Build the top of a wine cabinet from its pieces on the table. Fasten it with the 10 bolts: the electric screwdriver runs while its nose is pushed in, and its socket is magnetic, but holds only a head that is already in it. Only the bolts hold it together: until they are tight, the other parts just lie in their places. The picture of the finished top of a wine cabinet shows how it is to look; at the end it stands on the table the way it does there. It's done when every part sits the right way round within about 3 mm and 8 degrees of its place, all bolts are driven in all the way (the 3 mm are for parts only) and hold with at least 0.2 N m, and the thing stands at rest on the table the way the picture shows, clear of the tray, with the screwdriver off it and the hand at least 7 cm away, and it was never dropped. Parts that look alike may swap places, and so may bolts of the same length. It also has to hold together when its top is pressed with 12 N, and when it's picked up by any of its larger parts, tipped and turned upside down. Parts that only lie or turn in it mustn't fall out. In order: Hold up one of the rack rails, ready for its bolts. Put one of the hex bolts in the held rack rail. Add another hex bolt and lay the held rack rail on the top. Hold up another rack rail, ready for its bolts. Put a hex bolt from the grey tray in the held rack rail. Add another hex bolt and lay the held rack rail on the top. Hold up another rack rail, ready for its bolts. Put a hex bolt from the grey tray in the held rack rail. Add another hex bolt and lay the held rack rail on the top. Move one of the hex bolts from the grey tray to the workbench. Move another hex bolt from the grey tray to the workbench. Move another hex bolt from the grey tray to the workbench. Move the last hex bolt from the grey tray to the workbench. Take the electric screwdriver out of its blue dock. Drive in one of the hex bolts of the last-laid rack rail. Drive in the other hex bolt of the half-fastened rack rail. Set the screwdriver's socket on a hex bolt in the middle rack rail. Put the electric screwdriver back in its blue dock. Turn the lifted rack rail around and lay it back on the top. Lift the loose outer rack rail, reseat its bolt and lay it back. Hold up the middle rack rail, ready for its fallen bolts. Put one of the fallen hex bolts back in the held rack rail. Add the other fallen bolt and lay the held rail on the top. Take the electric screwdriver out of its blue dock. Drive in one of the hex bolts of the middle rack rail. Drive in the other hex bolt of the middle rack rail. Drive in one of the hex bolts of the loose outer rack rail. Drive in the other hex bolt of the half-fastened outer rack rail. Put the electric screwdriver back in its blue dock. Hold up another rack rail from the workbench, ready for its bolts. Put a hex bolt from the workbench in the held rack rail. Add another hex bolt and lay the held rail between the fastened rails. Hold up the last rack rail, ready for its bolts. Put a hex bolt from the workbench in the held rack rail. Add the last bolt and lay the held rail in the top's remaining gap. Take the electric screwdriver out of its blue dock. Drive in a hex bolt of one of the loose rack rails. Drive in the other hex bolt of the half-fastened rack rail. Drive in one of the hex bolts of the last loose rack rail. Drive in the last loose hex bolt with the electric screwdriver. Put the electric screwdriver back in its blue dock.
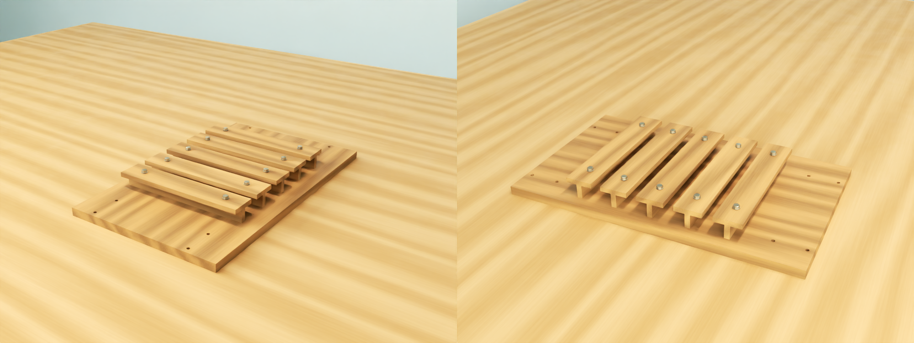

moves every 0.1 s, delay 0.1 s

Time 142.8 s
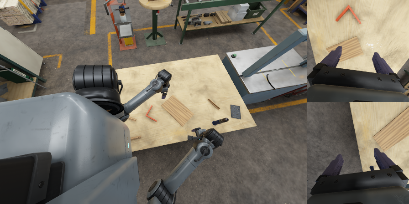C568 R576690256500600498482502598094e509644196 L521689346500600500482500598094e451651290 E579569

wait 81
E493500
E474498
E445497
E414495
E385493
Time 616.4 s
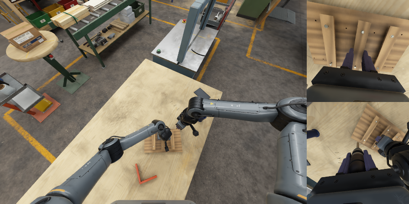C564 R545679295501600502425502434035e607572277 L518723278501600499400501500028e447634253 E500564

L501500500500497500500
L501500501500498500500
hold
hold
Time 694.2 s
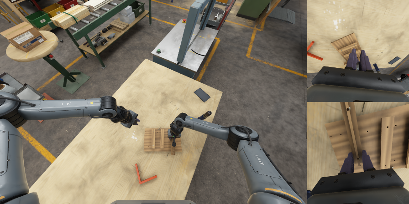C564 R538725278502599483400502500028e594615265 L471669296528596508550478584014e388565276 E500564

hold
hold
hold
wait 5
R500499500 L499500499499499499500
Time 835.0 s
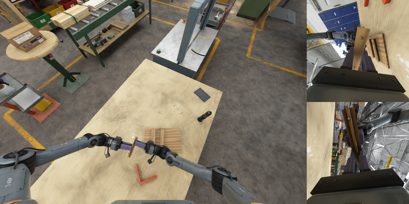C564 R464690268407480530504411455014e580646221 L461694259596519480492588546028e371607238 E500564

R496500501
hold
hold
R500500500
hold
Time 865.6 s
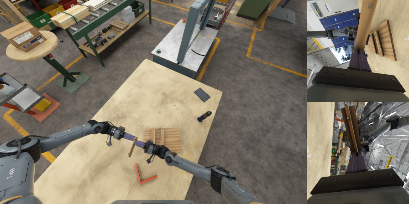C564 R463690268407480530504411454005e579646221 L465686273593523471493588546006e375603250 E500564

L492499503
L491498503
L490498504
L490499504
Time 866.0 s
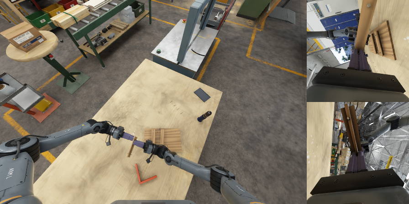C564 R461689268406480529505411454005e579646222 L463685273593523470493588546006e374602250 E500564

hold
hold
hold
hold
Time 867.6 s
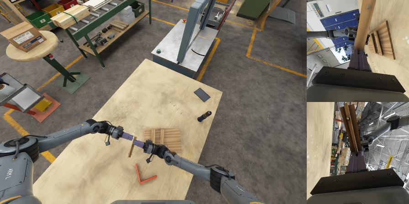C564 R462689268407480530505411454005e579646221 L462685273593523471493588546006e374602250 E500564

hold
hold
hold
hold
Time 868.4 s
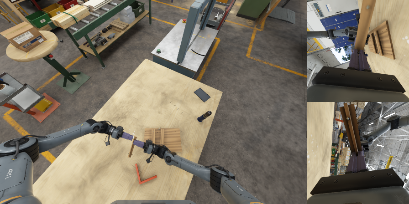C564 R462690268407480530505411454005e579646221 L462685273593523471493588546006e374602249 E500564

hold
hold
hold
hold
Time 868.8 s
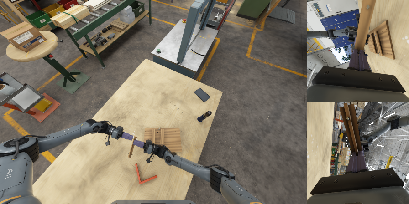C564 R462690268407480530505411454005e579646221 L462685273593523471493588546006e374602250 E500564

hold
hold
hold
hold
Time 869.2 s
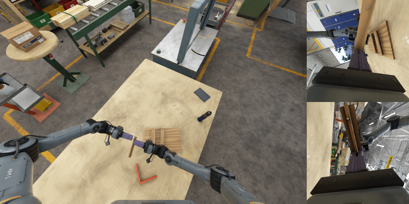C564 R462690268407480530504411454005e579646221 L462685273593523471493588546006e374602250 E500564

hold
hold
hold
hold
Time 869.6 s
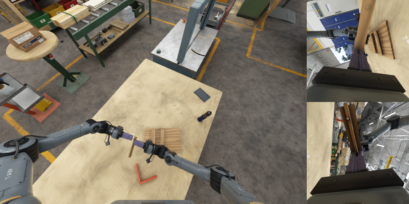C564 R462690268407480530504411454005e579646221 L462685273593523471493588546006e374602249 E500564

hold
hold
hold
hold
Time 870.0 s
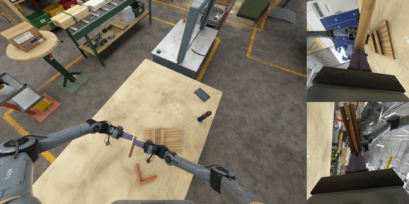C564 R462690268407480530504411454005e579646221 L462685273593523471493588546006e374602249 E500564

hold
hold
hold
hold
L498500501
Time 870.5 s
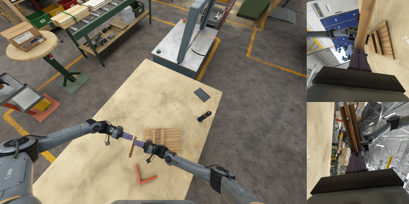C564 R462690268407480530504411454005e579646221 L462685273593523471493588546006e374602250 E500564

L502501500
L504501500
hold
hold
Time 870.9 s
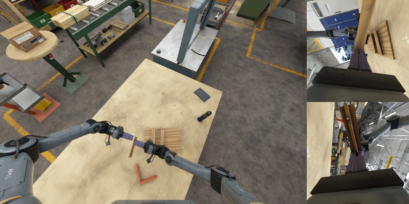C564 R463690268407480530504411454005e579646221 L463686273593523471492588546006e374602250 E500564

hold
L500500500
L500500500500500500515
L500500500500500500508
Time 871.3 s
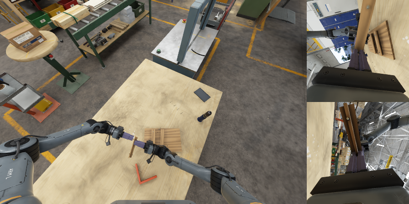C564 R463690268407480530504411455005e579646221 L463686273593523471492588546006e374602250 E500564

hold
hold
hold
hold
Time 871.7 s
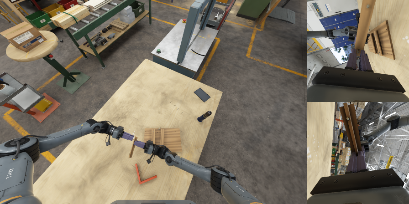C564 R463690268407480530504411455005e579646221 L463686273593523471492588547014e374602250 E500564

hold
hold
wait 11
L501500500500500499500
L502500500500498499500
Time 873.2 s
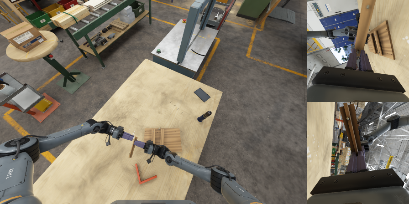C564 R463690268407480530504411455005e579646221 L463686273593523471493588546014e375603250 E500564

L503500499500497498500
L503501498500496497500
L503501499500496498500
hold
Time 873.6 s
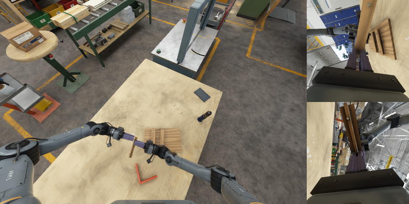C564 R463690268407480530504411455005e579646221 L465686273595520476493589546014e374605246 E500564

hold
hold
hold
L500500499500500500486
hold
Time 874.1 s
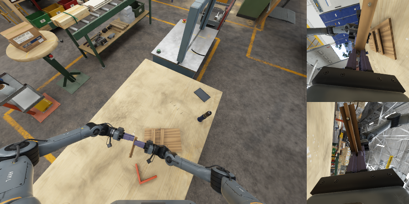C564 R463690268407480530504411455005e579646221 L465686273595520476493589546014e373605246 E500564

L500500500
hold
hold
hold
hold
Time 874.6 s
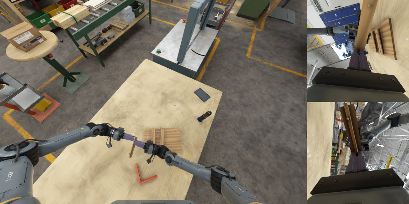C564 R463690268407480530504411455005e579646221 L464686273595520476493589546006e373605246 E500564

hold
hold
hold
hold
hold
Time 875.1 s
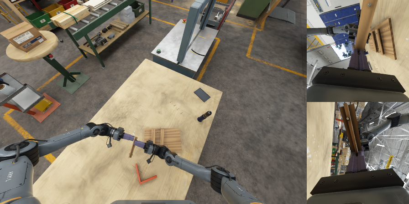C564 R463690268407480530504411455005e579646221 L464686273595520476493589546006e373605246 E500564

L498500501
L496499501
L494499502
L492498503
L491498503
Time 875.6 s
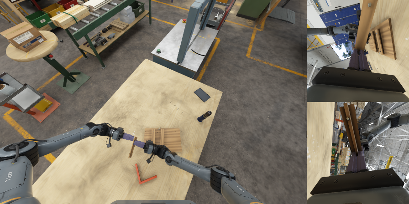C564 R462690268407480530505411455005e579646221 L464686273595520476493589546006e373604246 E500564

L490499503
L491500503
hold
hold
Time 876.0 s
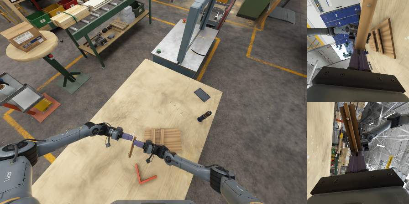C564 R461690268406480529505411454005e579646222 L462685273595520476493589546006e373604246 E500564

hold
L494500502
hold
hold
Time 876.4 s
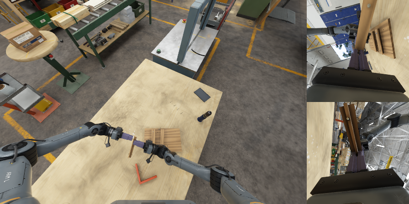C564 R462690268406480529505411455005e579646222 L462685273595520476493589546006e373604246 E500564

hold
hold
hold
hold
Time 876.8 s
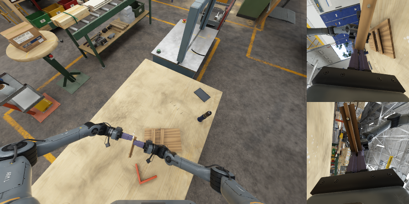C564 R462690268407480529505411454005e579646221 L462685273595520476493589546006e373603246 E500564

hold
hold
hold
hold
hold
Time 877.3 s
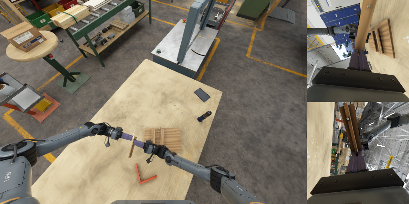C564 R462690268407480530504411455005e579646221 L462685273595520476493589546006e373603246 E500564

hold
hold
hold
hold
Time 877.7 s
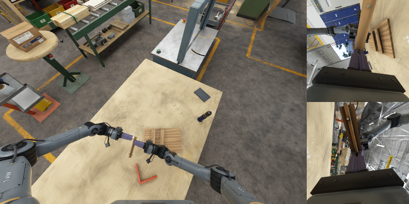C564 R462690268407480530505411455005e579646221 L461685273595520476493589546006e373603246 E500564

hold
hold
hold
hold
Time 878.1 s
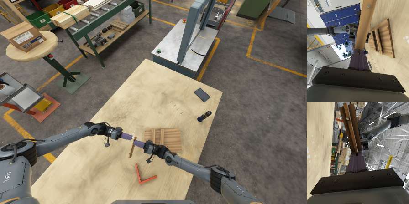C564 R462690268407480530504411454005e579646221 L461685273595520476493589546005e373603246 E500564

hold
hold
hold
hold
hold
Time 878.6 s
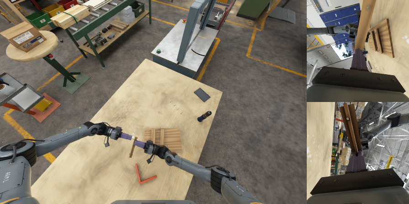C564 R463690268407480530504411455005e579646221 L461685274595520476493589546000e372603246 E500564

hold
hold
hold
hold
hold
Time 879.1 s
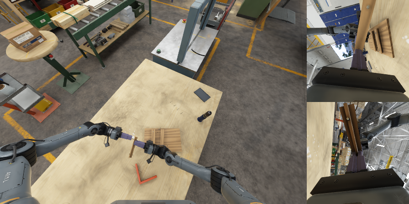C564 R463690268407480530504411455005e579646221 L461685274595520476493589546000e372603246 E500564

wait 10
L500500500500500500514
hold
hold
hold
hold
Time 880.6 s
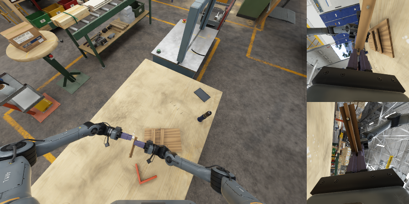C564 R463690268407480530504411455005e579646221 L461685274595520476493589546014e372603246 E500564

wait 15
L501500500
L503501499
L506501498
L507501498
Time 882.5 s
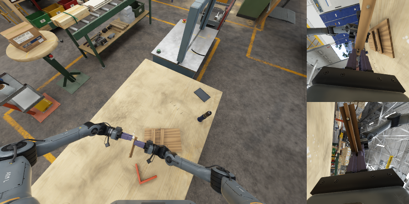C564 R463690268407480530504411455005e579646221 L462686273595520476493589546014e373604246 E500564

L507502498
L506502498
L504501499
hold
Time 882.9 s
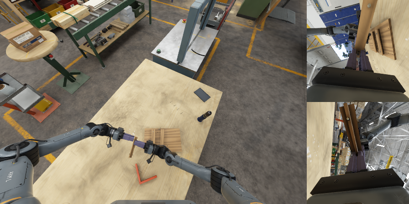C564 R463690268407480530504411455005e579646221 L465686272595520476493589546014e374605246 E500564

hold
hold
L500500500500500500486
hold
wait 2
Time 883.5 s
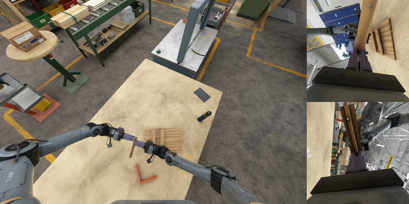C564 R463690268407480530504411455005e579646221 L465686272595520476493589546006e374605246 E500564

hold
hold
hold
hold
hold
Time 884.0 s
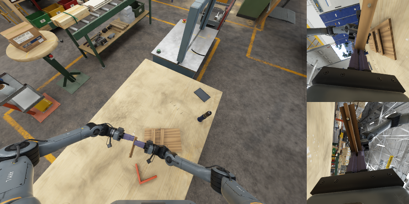C564 R463690268407480530504411455005e579646221 L465686272595520476493588546006e374605246 E500564

hold
L499499501
L496499501
L493499502
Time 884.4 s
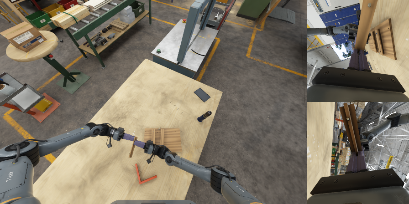C564 R463690268407480530504411455005e579646221 L464686273595520476493589546006e373605246 E500564

L492499502
L491498503
L490498504
L490499503
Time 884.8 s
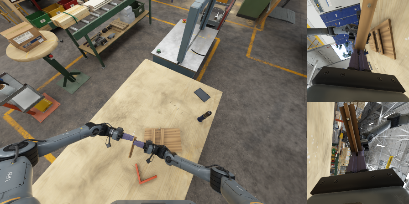C564 R462690268407480530505411455005e579646221 L463685273595520476493589546006e373604246 E500564

L491500503
hold
hold
hold
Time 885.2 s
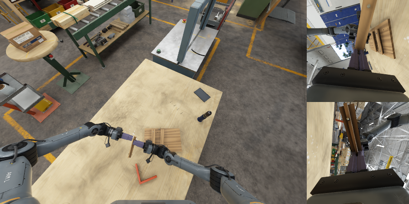C564 R461690268406480529505411454005e579646222 L462685273595520476493589546006e373604246 E500564

hold
L495500502
hold
hold
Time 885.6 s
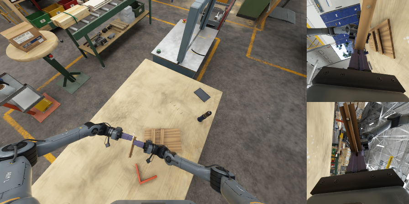C564 R462690268406480529505411454005e579646222 L462685273595520476493589546006e373604246 E500564

hold
hold
hold
hold
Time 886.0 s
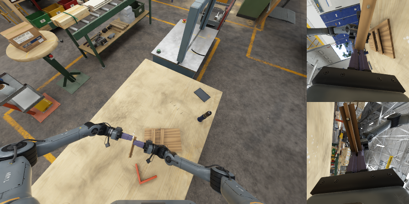C564 R462690268407480529505411454005e579646221 L462685273595520476493589546006e373604246 E500564

hold
hold
hold
hold
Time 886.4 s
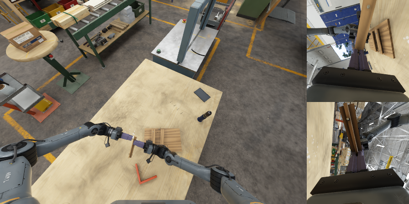C564 R462690268407480530504411455005e579646221 L461685273595520476493589546006e373604246 E500564

hold
hold
hold
hold
